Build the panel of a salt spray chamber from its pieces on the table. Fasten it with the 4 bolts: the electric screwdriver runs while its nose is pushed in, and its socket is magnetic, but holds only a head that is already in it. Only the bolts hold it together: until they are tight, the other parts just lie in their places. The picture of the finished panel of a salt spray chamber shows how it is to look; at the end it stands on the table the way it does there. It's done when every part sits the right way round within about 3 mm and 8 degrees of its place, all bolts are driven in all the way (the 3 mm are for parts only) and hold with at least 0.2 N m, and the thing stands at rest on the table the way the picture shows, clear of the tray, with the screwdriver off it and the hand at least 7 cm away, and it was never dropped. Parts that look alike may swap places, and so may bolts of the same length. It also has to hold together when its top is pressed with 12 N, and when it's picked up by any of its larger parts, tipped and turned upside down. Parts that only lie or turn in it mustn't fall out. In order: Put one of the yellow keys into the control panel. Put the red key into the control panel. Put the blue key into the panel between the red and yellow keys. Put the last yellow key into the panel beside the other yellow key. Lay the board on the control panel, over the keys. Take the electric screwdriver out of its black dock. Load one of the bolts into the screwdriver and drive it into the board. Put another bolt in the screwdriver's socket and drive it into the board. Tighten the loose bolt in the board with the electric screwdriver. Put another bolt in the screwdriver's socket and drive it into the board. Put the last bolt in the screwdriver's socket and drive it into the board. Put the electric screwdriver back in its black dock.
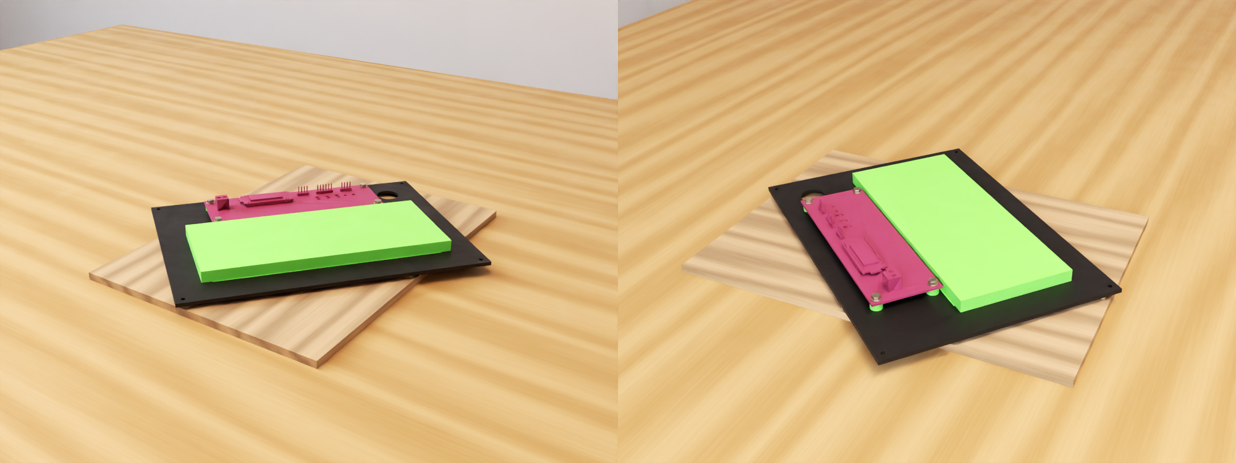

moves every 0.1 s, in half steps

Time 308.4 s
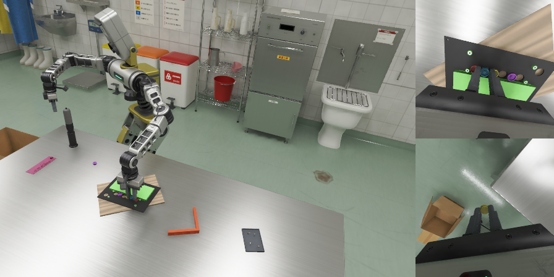C533 R281726648500600500553500415017e286666720 L437745490500600500405501531019e465667553

L496500503
L497502501
L498502499
L499502497
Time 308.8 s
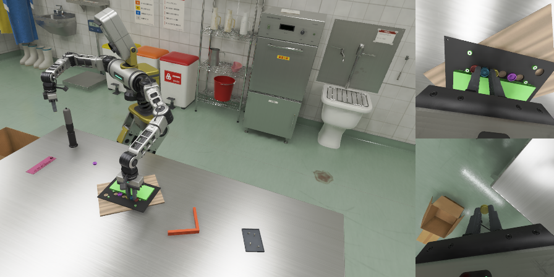C533 R281726648500600500553500415017e286666720 L437745490501600500405501531019e464667553

L501502498
hold
L503502499
L502502501
L500504500
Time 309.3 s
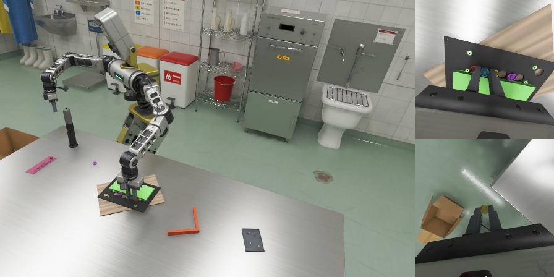C533 R281726648500600500553500415017e286666720 L437745490500600500405500531019e464667553

L498504499
hold
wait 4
L498504499500500500515
L498502499500500500507
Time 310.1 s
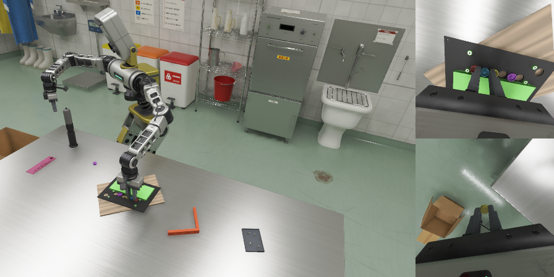C533 R281726648500600500553500415017e286666720 L437745490501600500405500531020e464667553

hold
L498500499
hold
hold
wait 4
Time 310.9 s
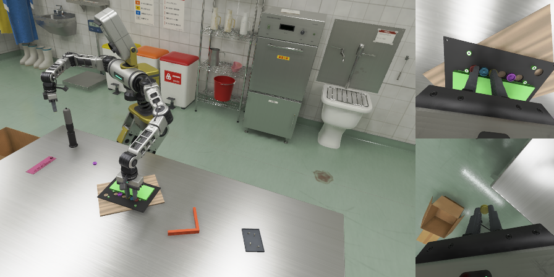C533 R281726648500600500553500415017e286666720 L437745490500600500405500531026e464667553

L502498501500500500488
hold
L501500498
hold
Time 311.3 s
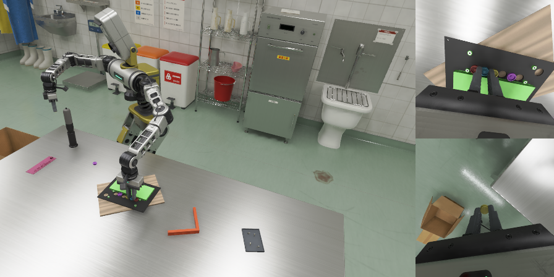C533 R281726648500600500553500415017e286666720 L437745490500600500405500531014e464667553

hold
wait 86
L500498500
L499492502
L496482503
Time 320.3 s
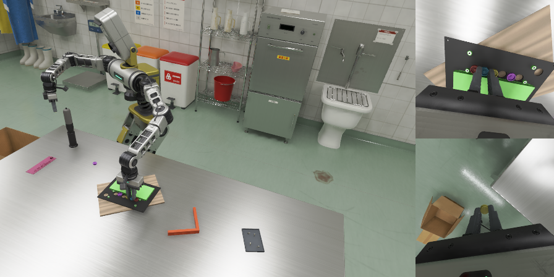C533 R281726648500600500553500415017e286666720 L437744490501600500405500531014e464667553

L489466508e512482504
L479454516
L456452534
L434458552
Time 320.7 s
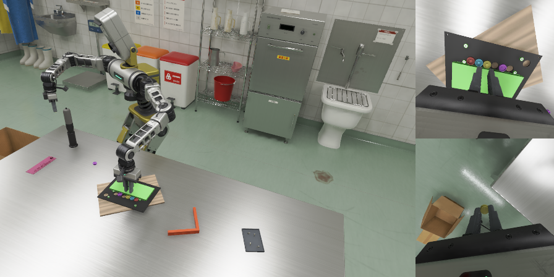C533 R281726648500600500553500415017e286666720 L432736494500600500405500531014e468663554

L420468561
L416476561
L412482559
L412484559
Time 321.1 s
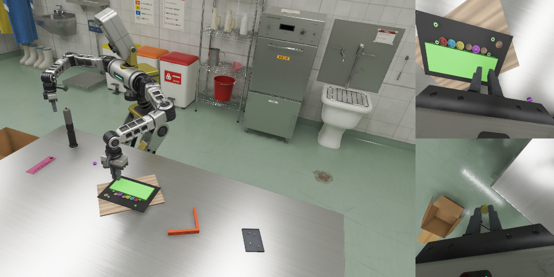C533 R281726648500600500553500415017e286666720 L414730507501600500405501531014e467662554

L413486557
L414488555e462490483
L413492557
L411494561
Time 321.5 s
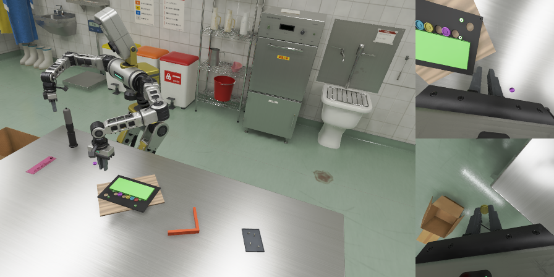C533 R281726648499600500553500415017e286665720 L396727519501600500405501531014e459661551

L411496561
L412494559e438492485
Re500506500 L414496560
L415500562e431494490
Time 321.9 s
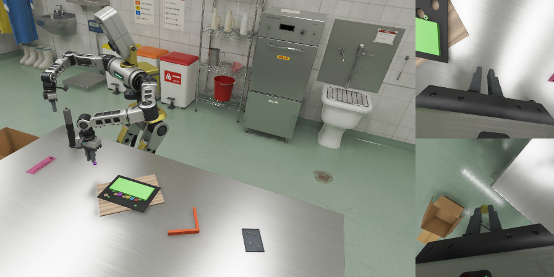C533 R281726648499600500553500415017e286665720 L377726532501600500405501531014e446660547

L416500565
L419494564
L428500558
L436500546
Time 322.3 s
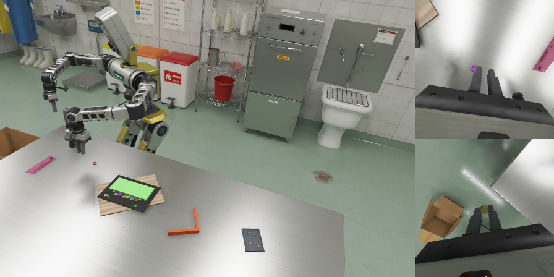C533 R281726648499600500553500415017e286665720 L360726545501600500405501531014e431660546

L453498535
L470496523
L486498511
hold
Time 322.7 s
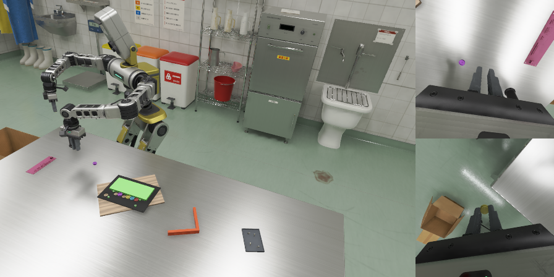C533 R281726648500600500553500415017e286665720 L353726551501600500405501531014e424660547

hold
hold
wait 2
R501500498 L503500499 B500500505
R503500490500498500500 L511500496500498500500 B500500511
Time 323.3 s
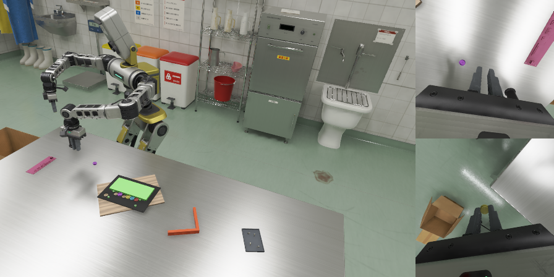C533 R281726647500600500554500416017e286665719 L354726550500600500405500530014e425660547

R504500484500496500500 L517500493500496500500 B500500513
hold
R498500504 L496500500
R496500513500504500500 L486498506500502500500
